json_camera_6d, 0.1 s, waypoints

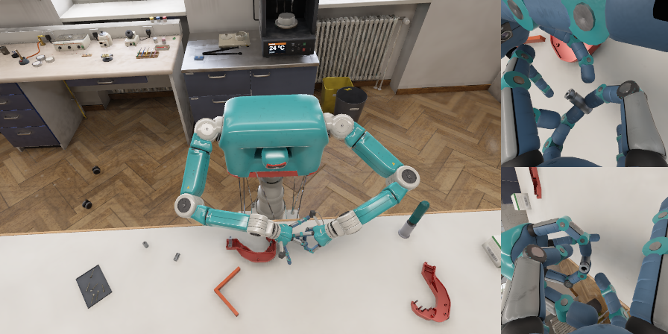R 199 291 1143, 82 38 43, -41 -14 90, 42, tips 0 -27 123, 95 0 110, 0 28 123, -96 0 109. L 211 305 1159, -68 49 54, -1 -75 67, 6, tips 0 10 109, 75 0 122, 0 -9 109, -75 0 122. Base. Camera 1930, -4 -67 -74
{"right": {"position": [0.199, 0.291, 1.143], "rotation": [-0.402, 0.915, -0.045, -0.414, -0.138, 0.900], "gripper": 0.042, "thumb": [0.000, -0.027, 0.123], "index": [0.095, 0.000, 0.110], "middle": [0.000, 0.028, 0.123], "ring": [-0.096, 0.000, 0.109]}, "left": {"position": [0.211, 0.305, 1.159], "rotation": [-0.729, -0.449, -0.517, -0.014, -0.745, 0.667], "gripper": 0.006, "thumb": [0.000, 0.010, 0.109], "index": [0.075, 0.000, 0.122], "middle": [0.000, -0.009, 0.109], "ring": [-0.075, 0.000, 0.122]}, "base": [0.000, 0.000, 0.000]}

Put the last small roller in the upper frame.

{"right": {"position": [0.199, 0.291, 1.143], "rotation": [-0.411, 0.910, -0.048, -0.420, -0.143, 0.896], "gripper": 0.025, "thumb": [0.000, -0.020, 0.123], "index": [0.096, 0.000, 0.109], "middle": [0.000, 0.019, 0.123], "ring": [-0.096, 0.000, 0.108]}, "left": {"position": [0.210, 0.305, 1.159], "rotation": [-0.729, -0.449, -0.517, -0.014, -0.745, 0.667], "gripper": 0.000, "thumb": [0.000, -0.002, 0.100], "index": [0.076, 0.000, 0.121], "middle": [0.000, 0.008, 0.094], "ring": [-0.075, 0.000, 0.122]}, "base": [0.001, 0.000, 0.001]}
